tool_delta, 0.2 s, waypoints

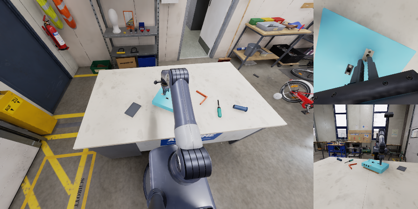R 73 756 682, 0 100 0, -25 0 97, 12. Base. Head -6 54. Camera 842, 0 81 59, 100 0 0

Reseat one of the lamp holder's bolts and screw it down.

R500499502500500501500
